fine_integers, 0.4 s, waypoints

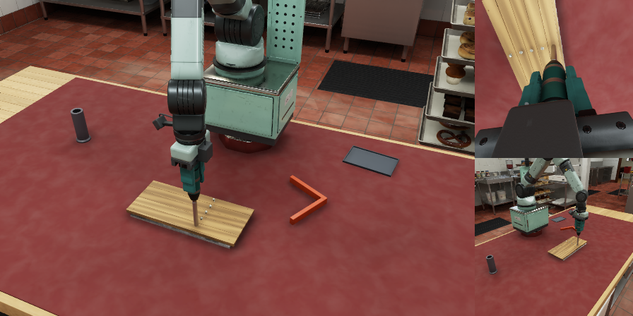R 461 48 165, 0 -1 -100, 100 -1 0, 32. Camera 1157 458 811, -74 -32 -59, -39 92 -1
46095,4767,16499,22346,22023,-169,3217

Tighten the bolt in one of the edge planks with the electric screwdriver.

46065,4809,16821,22383,22050,-42,50
